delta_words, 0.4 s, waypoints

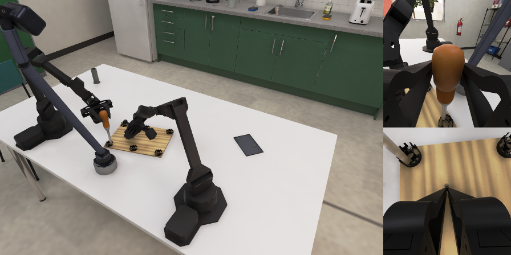R -331 851 1004, -51 85 14, 27 1 96, 2. L -401 693 951, 63 14 -77, -77 0 -63, 36. Camera 1633, 0 62 79, 100 0 0

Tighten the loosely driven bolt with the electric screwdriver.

R right 0 tipaway 0 close 1 L up 18 tipaway 0 close 4
